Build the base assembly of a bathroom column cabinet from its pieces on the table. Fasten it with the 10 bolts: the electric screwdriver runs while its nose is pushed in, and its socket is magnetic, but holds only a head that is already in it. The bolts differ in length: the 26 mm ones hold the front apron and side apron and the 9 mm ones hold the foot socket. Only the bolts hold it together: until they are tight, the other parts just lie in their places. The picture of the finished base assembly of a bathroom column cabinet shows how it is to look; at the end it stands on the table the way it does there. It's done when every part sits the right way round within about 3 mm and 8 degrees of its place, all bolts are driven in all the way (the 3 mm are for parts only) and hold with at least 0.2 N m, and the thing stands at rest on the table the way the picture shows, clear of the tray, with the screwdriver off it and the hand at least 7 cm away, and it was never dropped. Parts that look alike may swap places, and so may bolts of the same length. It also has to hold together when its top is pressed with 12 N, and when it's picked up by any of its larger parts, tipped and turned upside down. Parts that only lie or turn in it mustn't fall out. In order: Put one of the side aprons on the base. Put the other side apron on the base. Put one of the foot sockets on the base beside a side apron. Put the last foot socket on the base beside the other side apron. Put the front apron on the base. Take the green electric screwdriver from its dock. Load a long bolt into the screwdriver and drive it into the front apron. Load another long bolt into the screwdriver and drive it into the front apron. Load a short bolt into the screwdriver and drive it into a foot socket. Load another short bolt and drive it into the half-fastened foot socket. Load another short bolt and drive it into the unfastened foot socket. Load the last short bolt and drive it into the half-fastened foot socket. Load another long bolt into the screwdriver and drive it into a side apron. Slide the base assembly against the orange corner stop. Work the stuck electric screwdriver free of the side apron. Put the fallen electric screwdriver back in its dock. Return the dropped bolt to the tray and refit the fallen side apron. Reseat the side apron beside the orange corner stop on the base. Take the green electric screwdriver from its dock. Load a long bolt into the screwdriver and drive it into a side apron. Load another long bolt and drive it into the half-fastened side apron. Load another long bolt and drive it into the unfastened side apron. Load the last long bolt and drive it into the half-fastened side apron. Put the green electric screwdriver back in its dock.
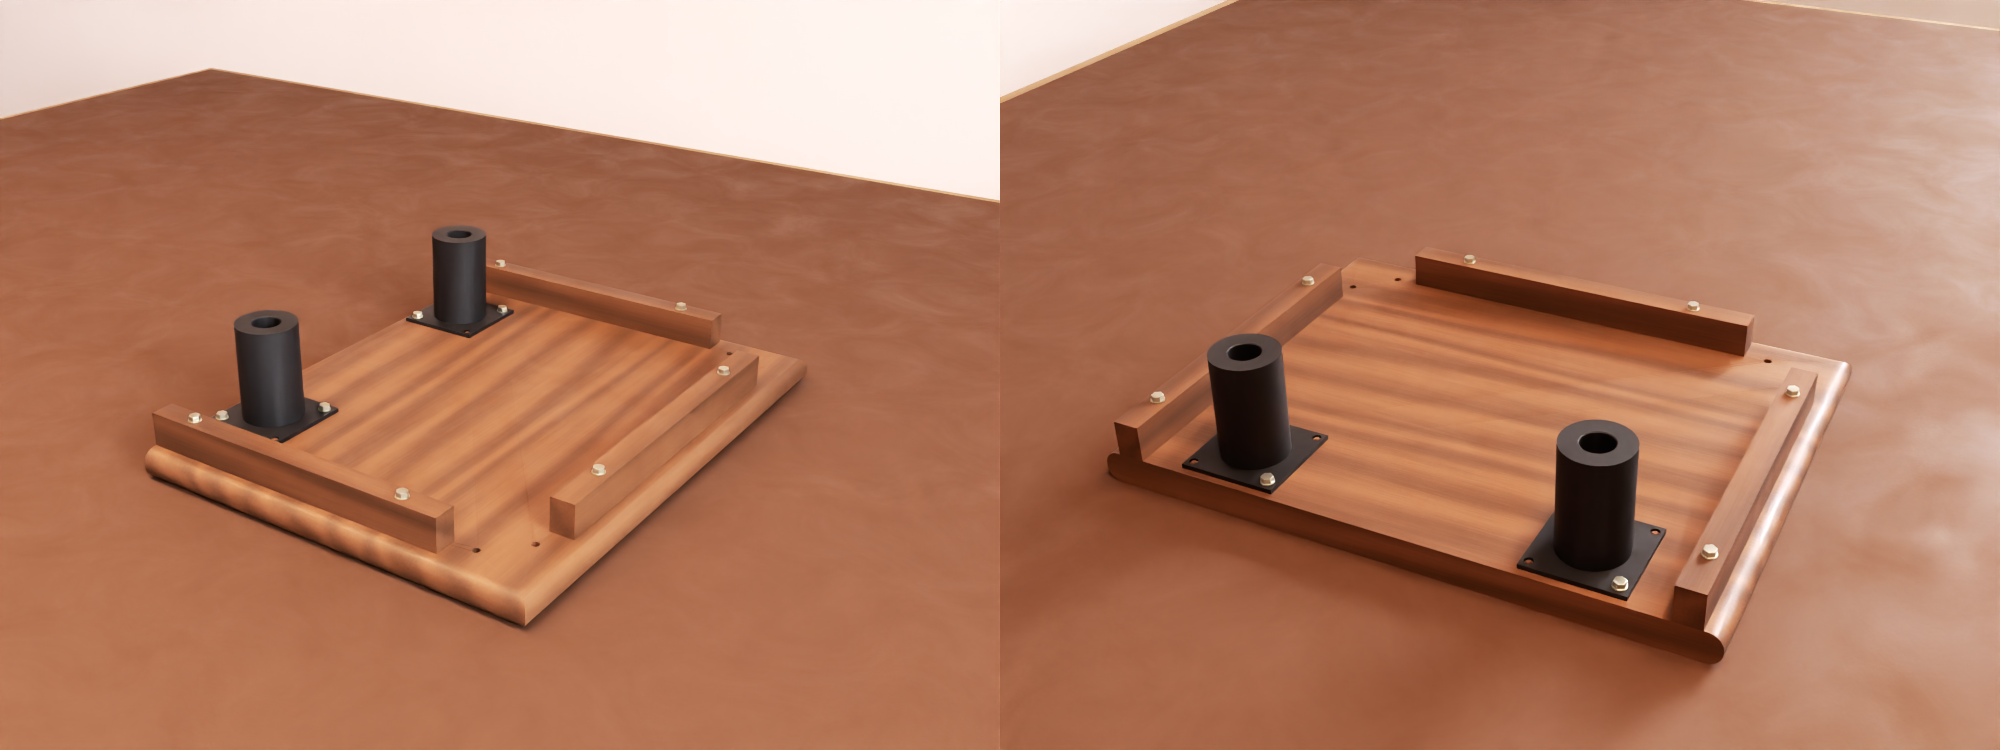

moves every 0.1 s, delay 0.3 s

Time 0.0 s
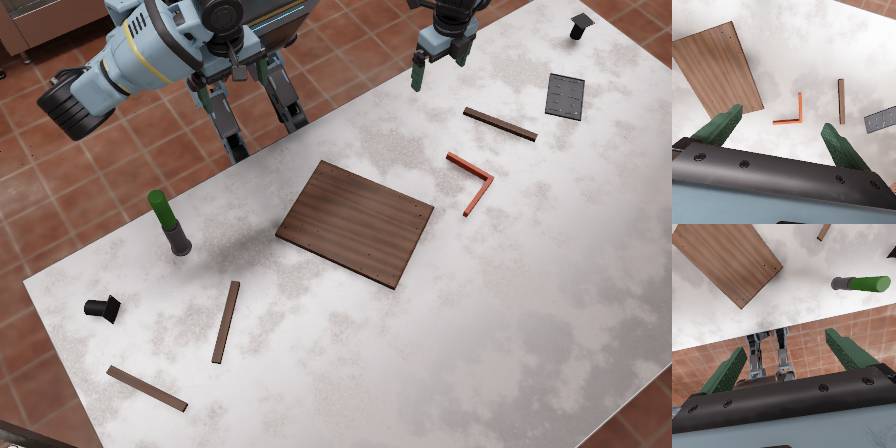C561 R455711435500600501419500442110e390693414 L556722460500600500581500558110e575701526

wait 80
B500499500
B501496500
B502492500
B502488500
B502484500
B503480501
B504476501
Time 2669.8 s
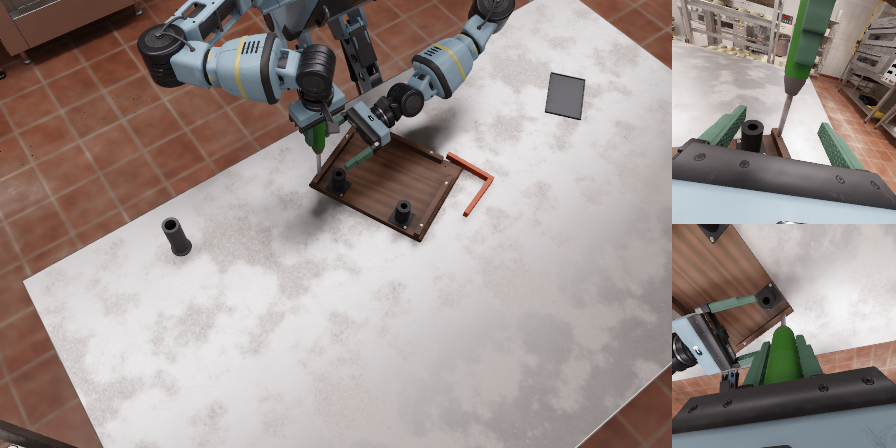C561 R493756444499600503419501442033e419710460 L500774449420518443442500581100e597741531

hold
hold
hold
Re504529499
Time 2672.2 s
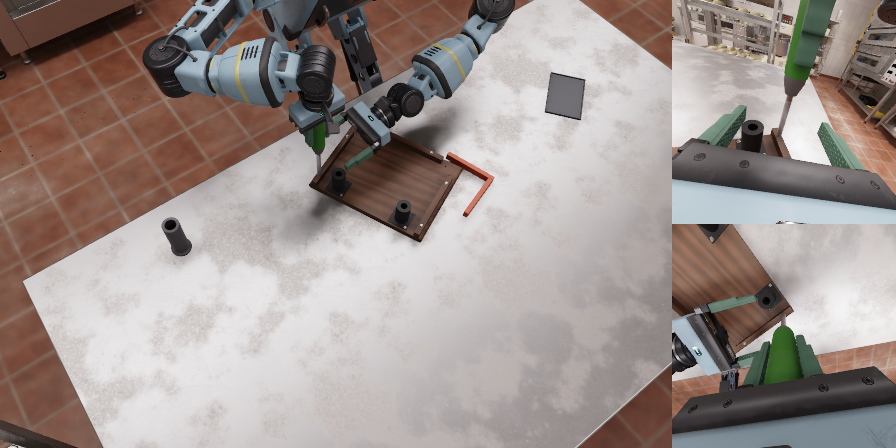C561 R493756444499600503419501442033e420717460 L500774449420518443442500581100e597741531

hold
hold
hold
hold
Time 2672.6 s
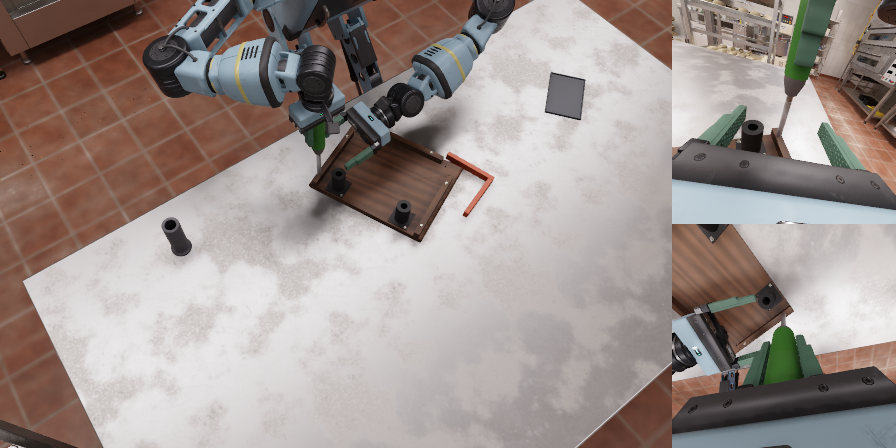C561 R493756444499600503419501442033e420717460 L500774449420518443442500581100e597741531

hold
hold
hold
hold
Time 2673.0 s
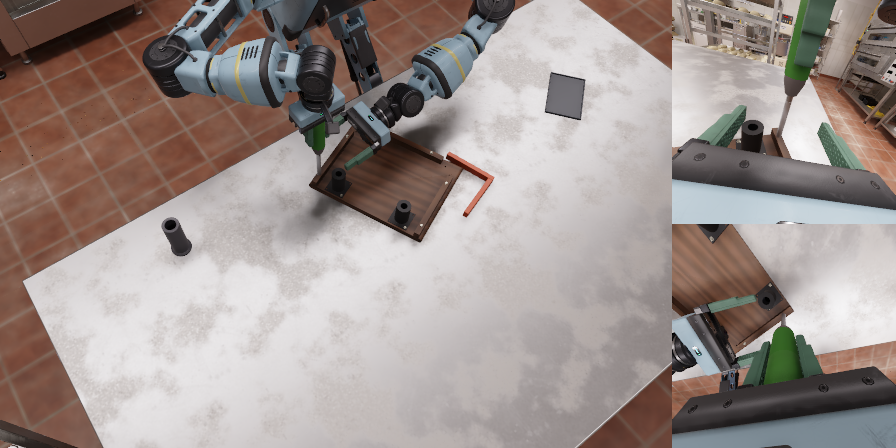C561 R493756444499600503419501442033e420717460 L501774449420518443442500581100e597741531

hold
hold
hold
hold
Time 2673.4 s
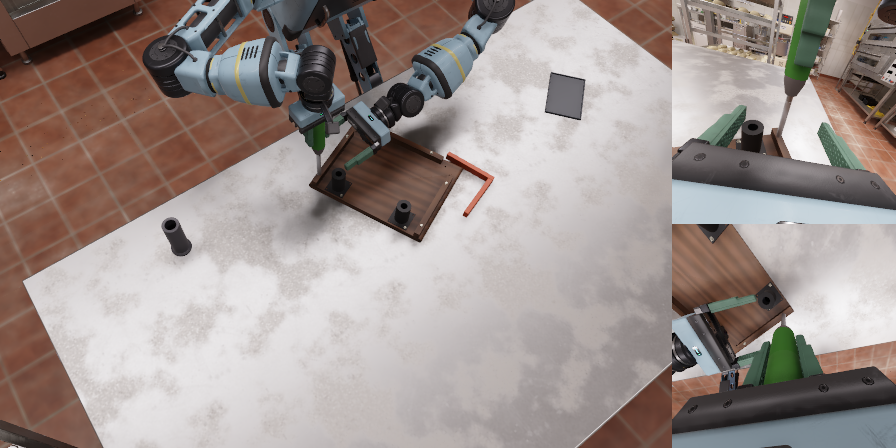C561 R493756444499600503419501442033e420717460 L501774449420518443442500581100e597741531

hold
hold
hold
hold
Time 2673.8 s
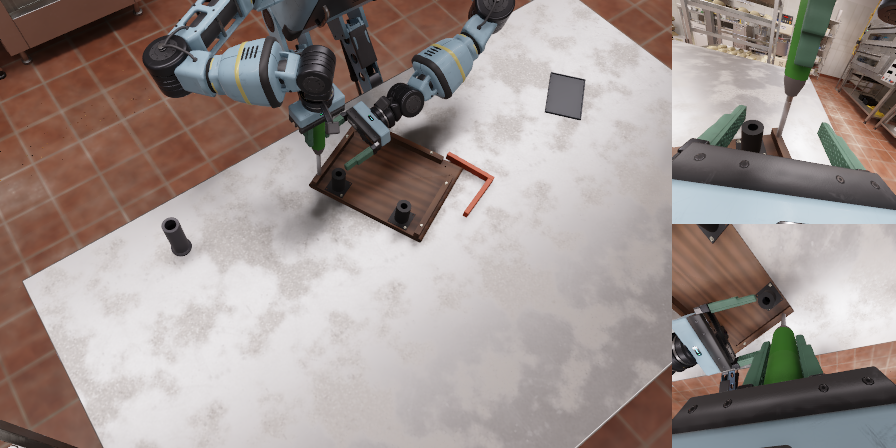C561 R493756444499600503419501442033e420717460 L501774449420518443442500581100e597741531

hold
hold
hold
hold
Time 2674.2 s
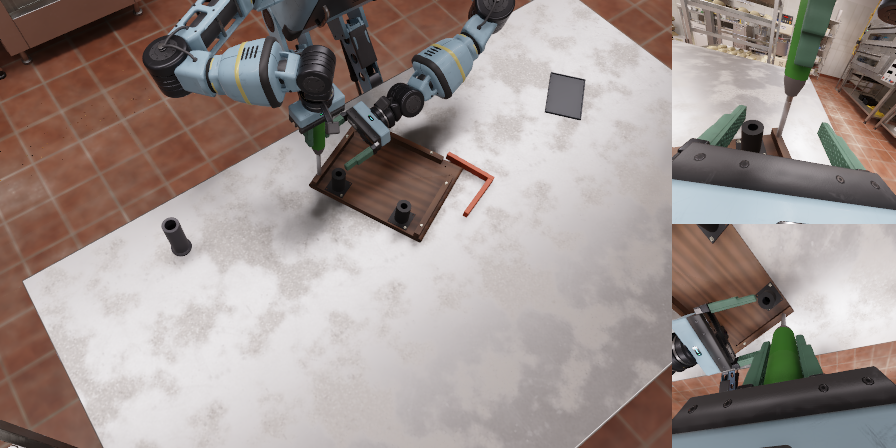C561 R493756444499600503419501442033e420717460 L501774449420518443442500581100e597741531

hold
hold
hold
R500504500
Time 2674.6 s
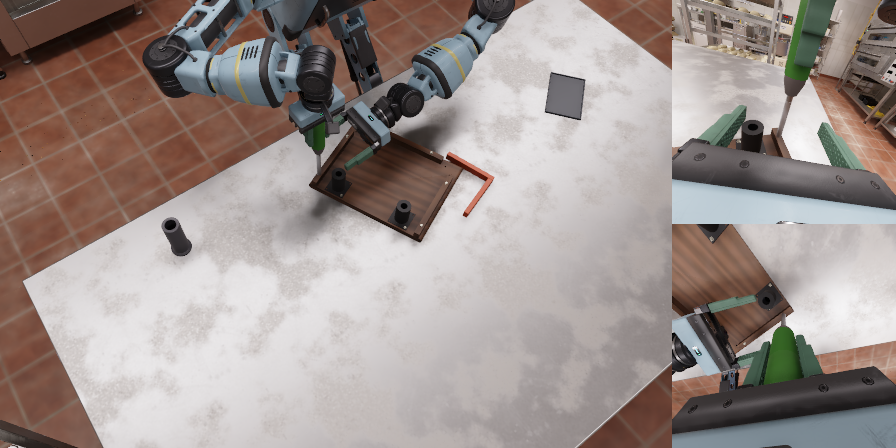C561 R493756444499600503419501442033e420717460 L501774449420518443442500581100e597741531

hold
hold
R499504500
hold
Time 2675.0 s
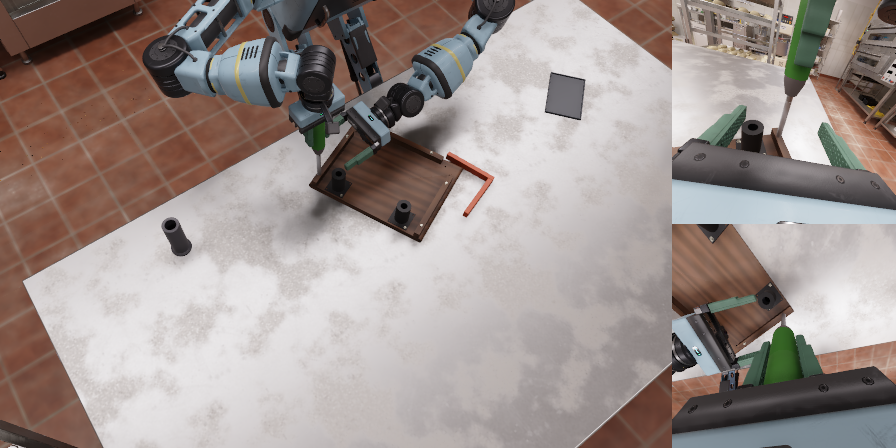C561 R493757444499600503419501442033e420717460 L500774449420518443442500581100e597741531

R500504501
R500504501
R500505500
hold
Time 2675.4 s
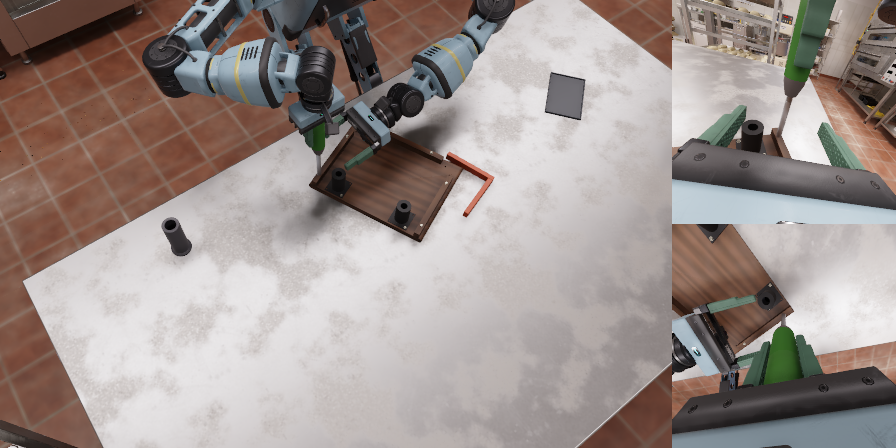C561 R493757444499600503419501442033e419717460 L501774449420518443442500581100e597741531

hold
hold
hold
R500505500
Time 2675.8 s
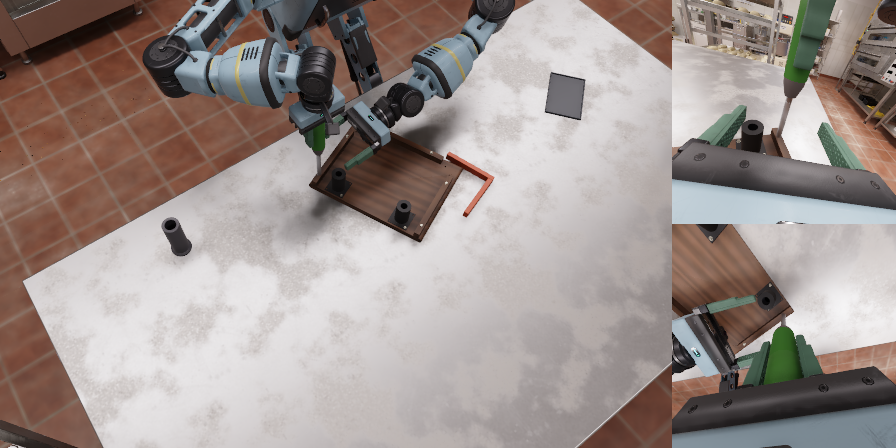C561 R493757444499600503419501442033e420718460 L500774449420518443442500581100e597741531

hold
hold
R499504500
hold
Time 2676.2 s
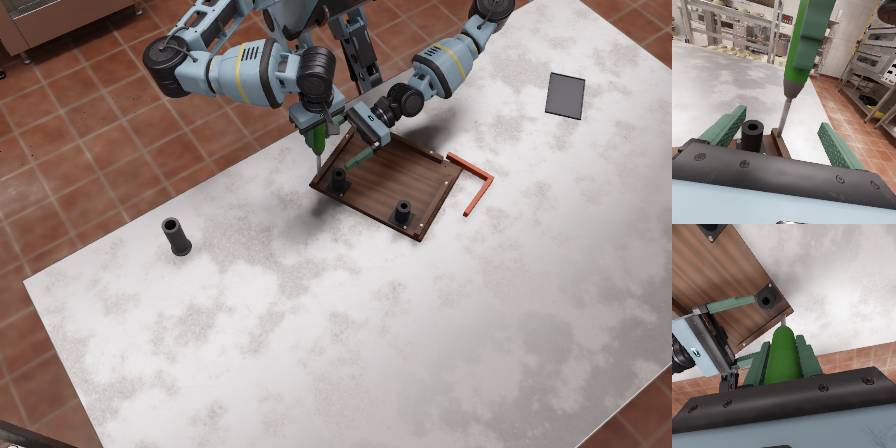C561 R493757444499600503419501442033e420718460 L500774449420518443442500581100e597741531

R499505500
hold
hold
hold
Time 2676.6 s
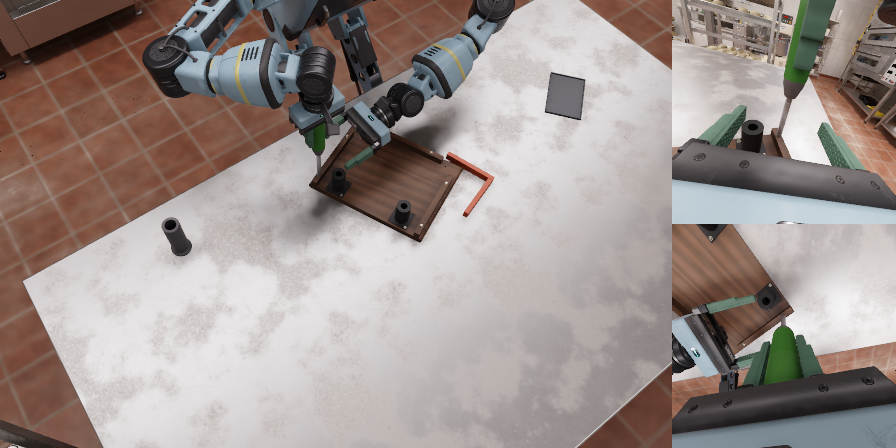C561 R493757444499600503419501442033e419718460 L501774449420518443442500581100e597741531

hold
hold
hold
R500505500
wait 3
Re507531501
hold
hold
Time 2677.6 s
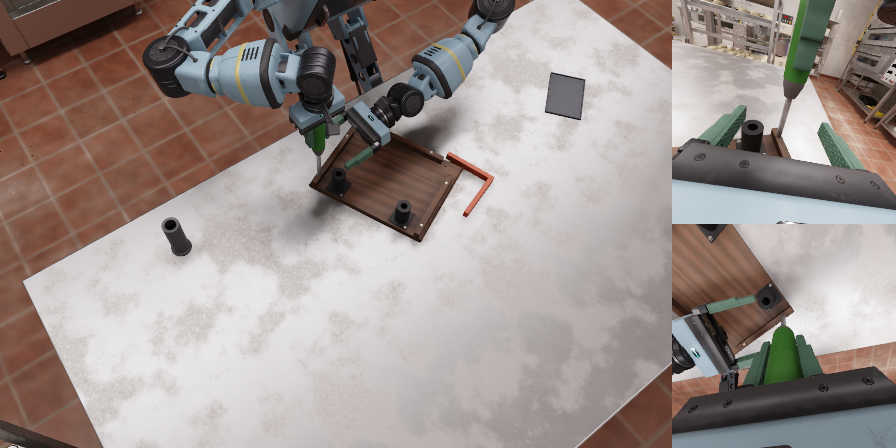C561 R493757444499600503419501442033e420718460 L501774449420518443442500581100e597741531

R499505500
hold
hold
hold
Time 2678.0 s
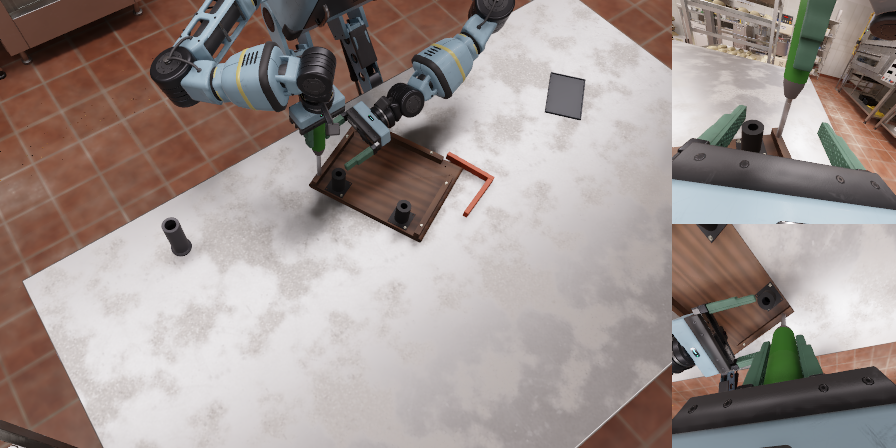C561 R493757444499600503419501442033e421725460 L501774449420518443442500581100e597740532

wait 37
R500494500e501494498
R501479499e502485495
R500476499
R500482500e501488498
R500491501
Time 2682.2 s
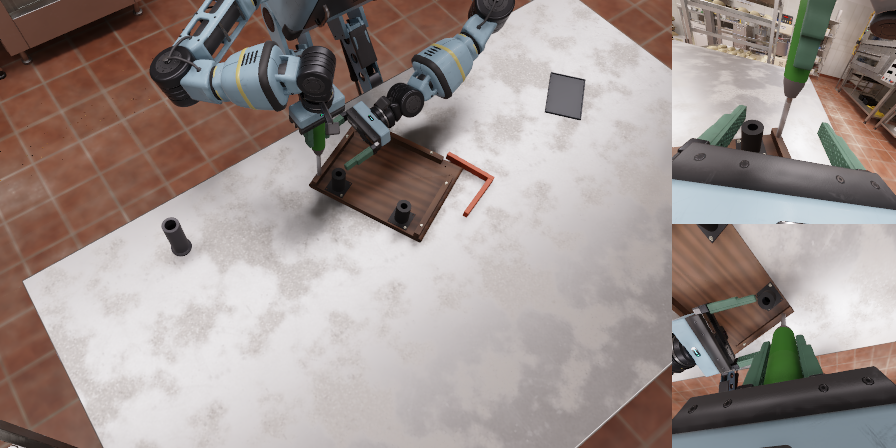C561 R493755444499600503419501441033e422722459 L500774449420518443442500582100e597741531

hold
hold
hold
hold
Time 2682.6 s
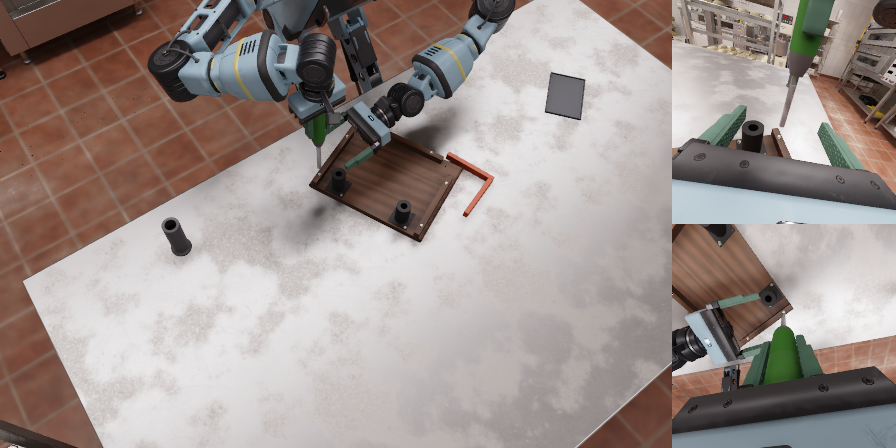C561 R493749444499600503419501442033e422719459 L501774449420518443442500582100e597741531

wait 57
R498496498 L503498502
R496491495e498493501 L506496505
R494485491 L513491509
R492481488e497486500 L520487514
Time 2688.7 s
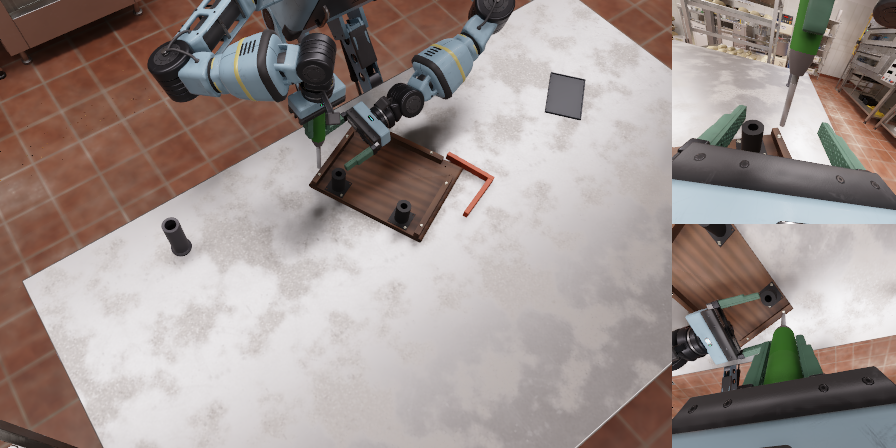C561 R493748444499600503419501442033e422719459 L501774449420518443442500581100e598741532

R493483489 L530487518501499499500
R496487493e499491500 L538487520502497498500
R498493497 L544489519503495496500
R499497499 L547496519505493495500
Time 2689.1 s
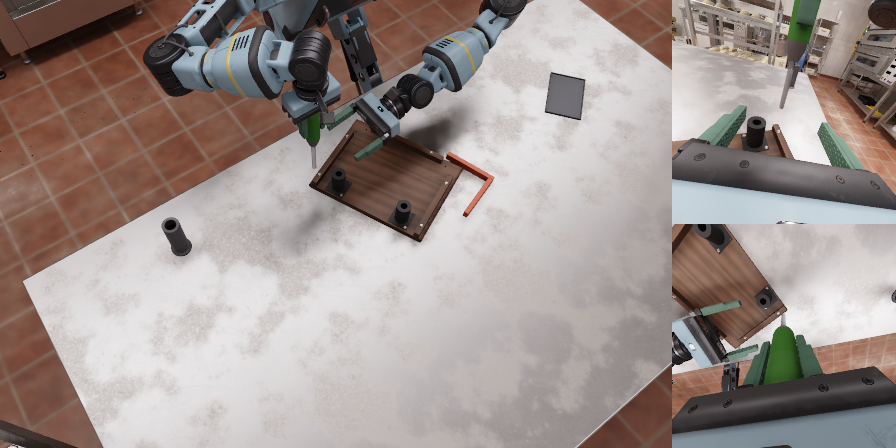C561 R490742439499600503419501442033e421714459 L510769455421519442441500581100e609740537

L547499518506492494500
L546501517506492494500e530490529
L543502516505492494500
L541504516505493494500
